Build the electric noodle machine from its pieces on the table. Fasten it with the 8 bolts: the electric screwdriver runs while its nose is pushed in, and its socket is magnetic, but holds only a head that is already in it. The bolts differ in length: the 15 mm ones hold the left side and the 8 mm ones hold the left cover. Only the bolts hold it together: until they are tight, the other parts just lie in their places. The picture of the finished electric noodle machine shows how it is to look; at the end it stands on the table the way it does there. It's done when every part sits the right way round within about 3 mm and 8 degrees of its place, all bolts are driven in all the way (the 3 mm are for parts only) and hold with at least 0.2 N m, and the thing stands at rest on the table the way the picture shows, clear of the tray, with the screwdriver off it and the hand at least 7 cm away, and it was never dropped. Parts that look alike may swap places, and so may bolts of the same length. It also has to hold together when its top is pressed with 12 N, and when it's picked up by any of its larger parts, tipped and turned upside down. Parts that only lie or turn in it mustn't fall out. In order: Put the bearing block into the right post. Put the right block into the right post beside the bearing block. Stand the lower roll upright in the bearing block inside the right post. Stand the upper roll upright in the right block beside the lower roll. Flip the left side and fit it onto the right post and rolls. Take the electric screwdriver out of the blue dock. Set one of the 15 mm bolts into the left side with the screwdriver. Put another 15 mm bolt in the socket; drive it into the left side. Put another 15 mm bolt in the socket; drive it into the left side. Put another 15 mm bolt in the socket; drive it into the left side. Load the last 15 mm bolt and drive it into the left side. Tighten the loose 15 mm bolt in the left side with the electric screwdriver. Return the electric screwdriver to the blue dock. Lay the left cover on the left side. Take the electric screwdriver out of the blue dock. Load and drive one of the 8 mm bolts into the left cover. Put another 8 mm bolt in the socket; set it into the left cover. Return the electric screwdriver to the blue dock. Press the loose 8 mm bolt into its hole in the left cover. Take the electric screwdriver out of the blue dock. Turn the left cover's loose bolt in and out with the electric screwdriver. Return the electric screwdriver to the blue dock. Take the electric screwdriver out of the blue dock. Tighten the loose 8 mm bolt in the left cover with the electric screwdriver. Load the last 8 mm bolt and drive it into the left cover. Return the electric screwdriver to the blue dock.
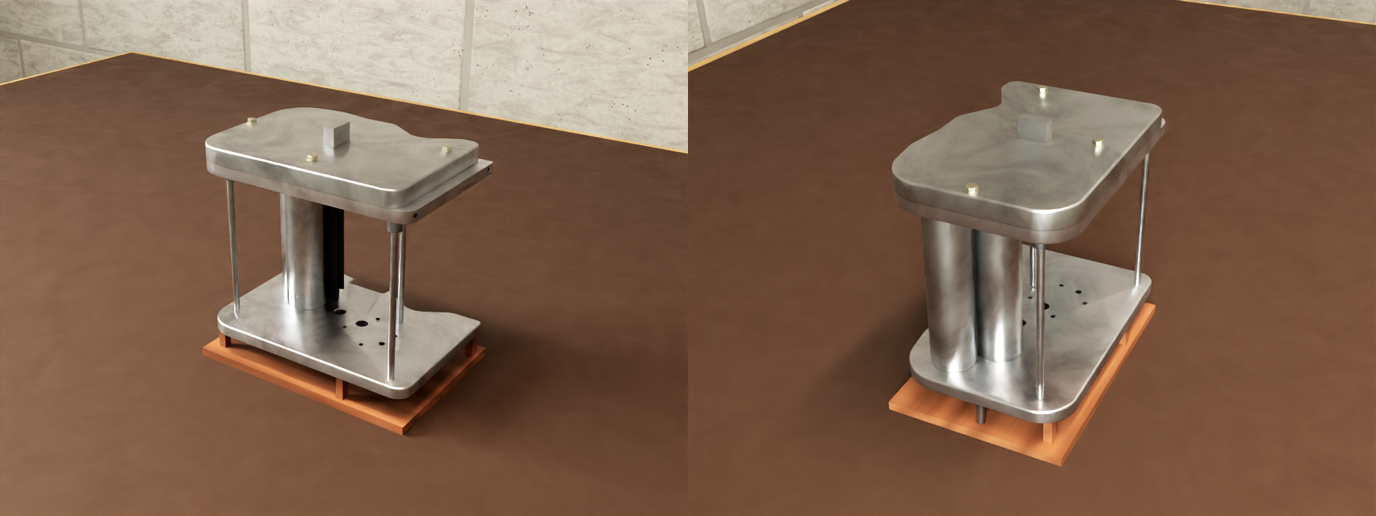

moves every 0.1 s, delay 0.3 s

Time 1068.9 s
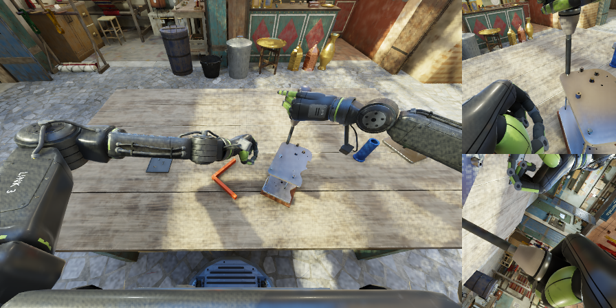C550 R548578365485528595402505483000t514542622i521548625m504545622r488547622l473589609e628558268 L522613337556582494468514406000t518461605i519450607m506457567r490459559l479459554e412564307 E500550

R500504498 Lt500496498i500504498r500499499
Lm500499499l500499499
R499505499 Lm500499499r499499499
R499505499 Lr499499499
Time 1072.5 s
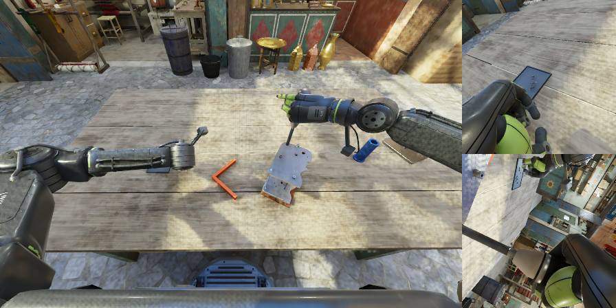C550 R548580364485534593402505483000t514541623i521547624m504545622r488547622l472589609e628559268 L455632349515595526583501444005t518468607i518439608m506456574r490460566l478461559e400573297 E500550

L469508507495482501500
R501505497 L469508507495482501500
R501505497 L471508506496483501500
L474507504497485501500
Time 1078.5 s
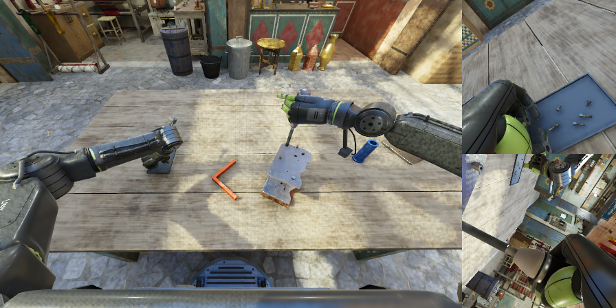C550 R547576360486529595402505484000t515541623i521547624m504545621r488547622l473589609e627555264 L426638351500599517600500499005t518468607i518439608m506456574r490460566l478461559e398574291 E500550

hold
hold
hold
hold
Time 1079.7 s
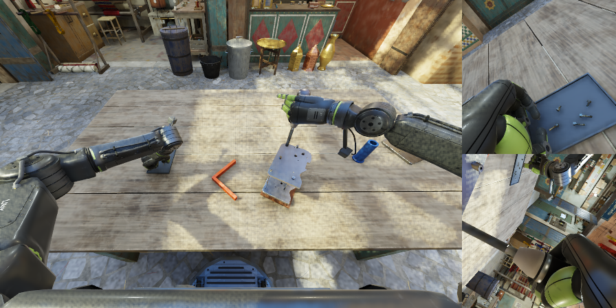C550 R547576360486529595401505484000t515541623i521547624m504545621r488547622l473589609e627555264 L426638351500599517600500499005t518468607i518439608m506456574r490460566l478461559e398574291 E500550

hold
hold
hold
hold
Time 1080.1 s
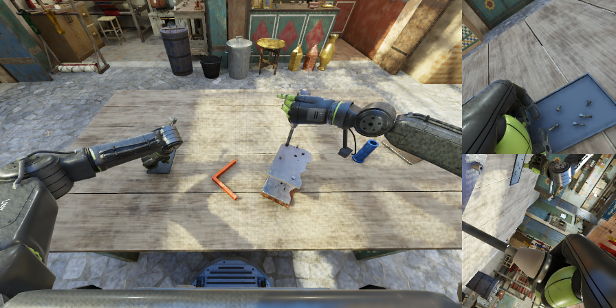C550 R547576360486529595401505484000t515541623i521547624m504545621r488547622l473589609e627555264 L426638351500599517600500499005t518468607i518439608m506456574r490460566l478461559e398574291 E500550

hold
hold
hold
hold
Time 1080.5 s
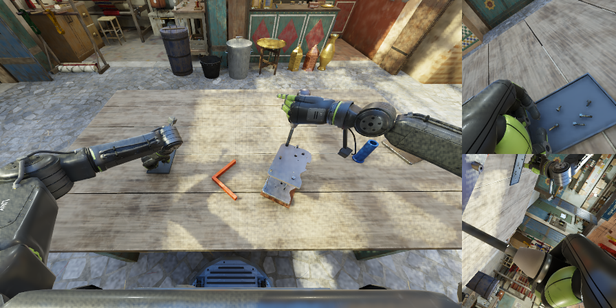C550 R547576360486529595401505484000t515541623i521547624m504545621r488547622l473589609e627555264 L426638351500599517600500499005t518468607i518439608m506456574r490460566l478461559e398574291 E500550

hold
hold
hold
hold
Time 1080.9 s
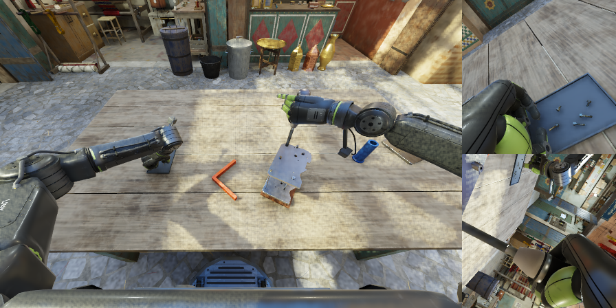C550 R547576360486529595401505484000t515541623i521547624m504545621r488547622l473589609e627555264 L426638351500599517600500499005t518468607i518439608m506456574r490460566l478461559e398574291 E500550

hold
hold
hold
hold
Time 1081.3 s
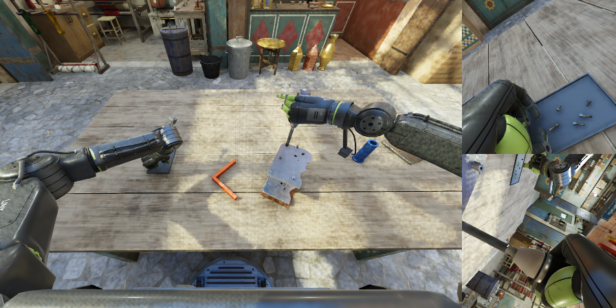C550 R547576360486529595401505484000t515541623i521547624m504545621r488547622l473589609e627555264 L426638351500599517600500499005t518468607i518439608m506456574r490460566l478461559e398574291 E500550

hold
hold
hold
hold
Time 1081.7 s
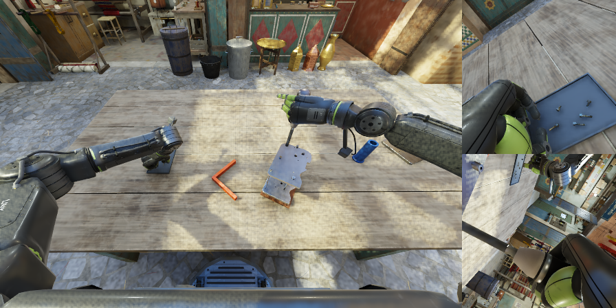C550 R547576360486529595401505484000t515541623i521547624m504545621r488547622l473589609e627555264 L426638351500599517600500499005t518468607i518439608m506456574r490460566l478461559e398574291 E500550

hold
hold
hold
hold
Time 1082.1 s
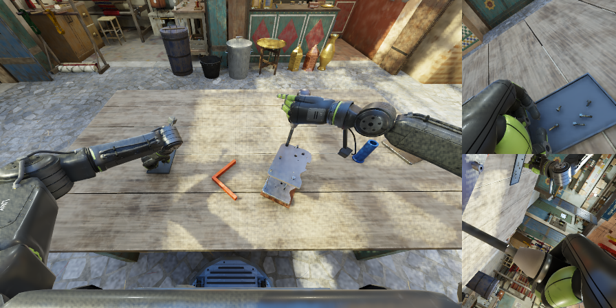C550 R547576360486529595401505484000t515541623i521547624m504545621r488547622l473589609e627555264 L426638351500599517600500499005t518468607i518439608m506456574r490460566l478461559e398574291 E500550

hold
hold
hold
R500499500
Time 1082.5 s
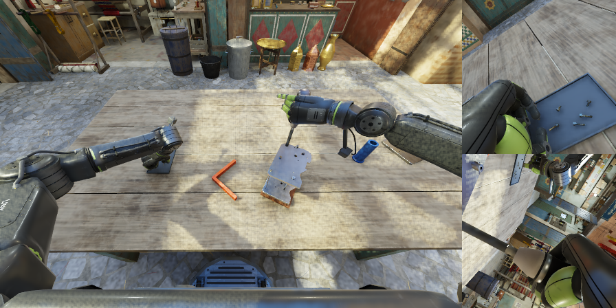C550 R547576360486529595401505484000t515541623i521547624m504545621r488547622l473589609e627555264 L426638351500599517600500499005t518468607i518439608m506456574r490460566l478461559e398574291 E500550

R500497500
R501494500
R500488500
R499481499501500500500 L500499499
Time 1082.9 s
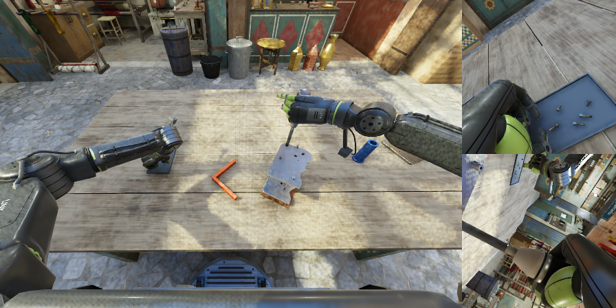C550 R547576360486529595402505484000t515541623i521547624m504545621r488547622l473589609e627555264 L426638351500599517600500499005t518468607i518439608m506456574r490460566l478461559e398574291 E500550

R495478497500501502500
R493485494498504505500
R489493491496506507500
R486500488495508510500
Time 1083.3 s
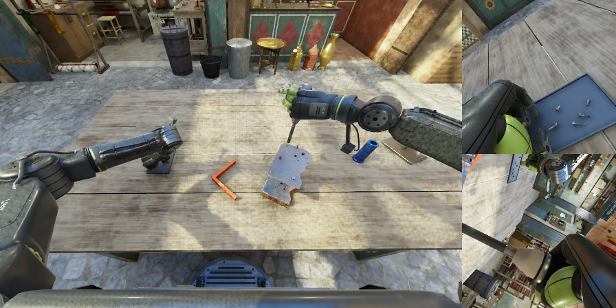C550 R547571360486528595401505484000t515541623i521547624m504545621r488547622l473589609e627554263 L425638350500599517600500499005t518468607i518439608m506456574r490460566l478461559e398574291 E500550

R483506486494510512500e497526502
R483511485494511513500
R483511485494511514500
R482509486494511515500
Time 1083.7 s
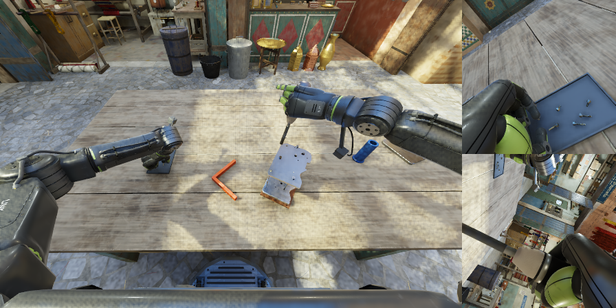C550 R542570357491532594401492493000t515541623i521547624m504545621r488547622l473589609e627554264 L425638350500599517600500499005t518468607i518439608m506456574r490460566l478461559e398574291 E500550

R482509486494512514500
R482510487494512514500
R482510487494512514500
R483511486494511514500e479537507
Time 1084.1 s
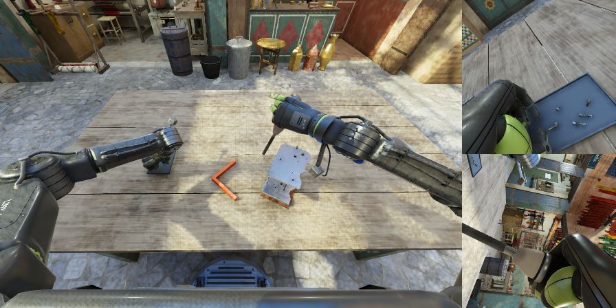C550 R535576351499540592405472511000t515541623i521547624m504545621r488547622l473589609e624571265 L426639350500599517600500499005t518468607i518439608m506456574r490460566l478461559e398574291 E500550

R483513485494511514500
R482516485494511514500 L500499499
R482519485494512514500
R482524486494512514500
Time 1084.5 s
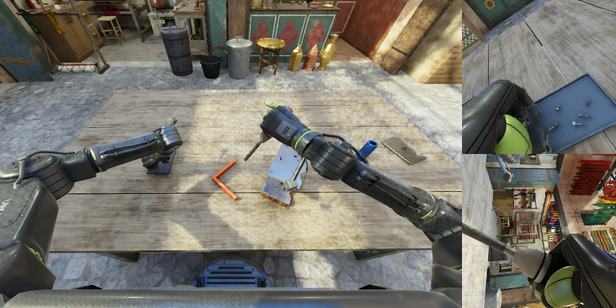C550 R528582346505548587416455530000t515541623i521547624m504545621r488547622l473589609e615587267 L426639350500599517600500499005t518468607i518439608m506456574r490460566l478461559e398574291 E500550

R482527486494511513500
R483529486494511513500e465535481 L500500499t500499500i500501500
R482529486494511514500 L501502501t500497499i500503499m500500499r500500499l501500499
R482529487494511514500 L501504502m500500497r500500497l501500498
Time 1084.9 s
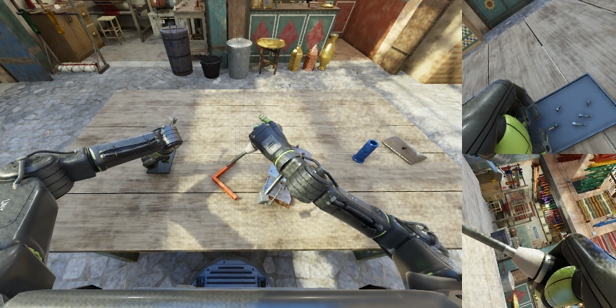C550 R521591340508557582434442547000t515541623i521547624m504545621r488547622l473589609e602604266 L426638351500599517600500499005t518468607i518439608m506456574r490460566l478461559e398574291 E500550

R483529488493511514500 L501506504l500500497
R484528487493511514500e467521474 L501506504i500501499m500500497r500500497
R485527486494511514500 L502506504m500500497r500499498l500500498
R486526487494511513500 L502506502t500499500i500501500r500499498
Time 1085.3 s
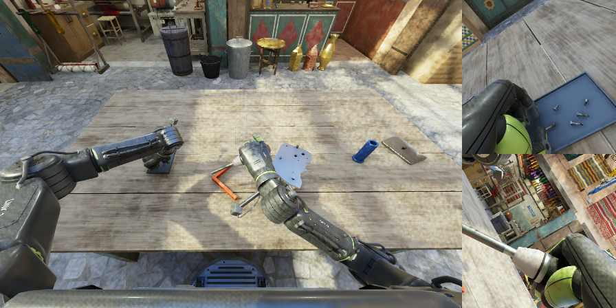C550 R514605338508566575455435562000t515541623i521547624m504545621r488547622l473589609e588619260 L426640355500599517600500499001t518465606i518441607m507456572r490460564l479461558e400574295 E500550

R487524488495510512500e474510478 L501506500l500499499
R489521490495509510500 L500507499i500501500m500500499
R493514493496506507500 L500506499t500501501i500499501m500500505r500501505l500501504
R496507495498503505500 L501504500
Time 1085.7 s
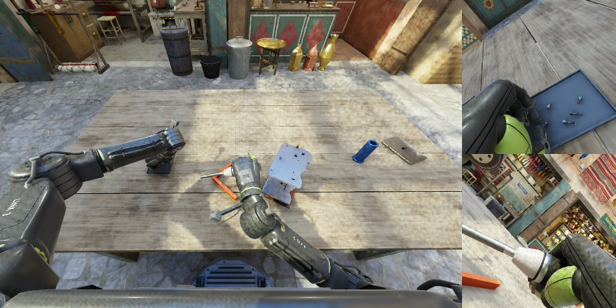C550 R507617333505574567480435573000t515541623i521547624m504545621r488547622l473589609e574627248 L427643357500599517600500499000t518464606i518442607m507456569r490459561l479460556e402576296 E500550

R499503497 L501502500
R500500498499501501500 L501502500
L500501499
L500501499
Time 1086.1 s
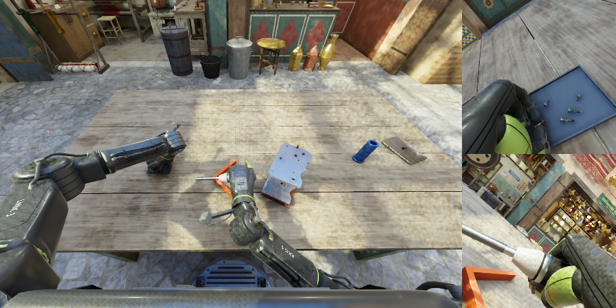C550 R504623330503577564492436577000t515541623i521547624m504545621r488547622l473589609e568629242 L427646357500599517600500499001t518465607i519442608m507457573r490460565l478461559e403577296 E500550

hold
L501501498
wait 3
Lt499501501
Li499499501
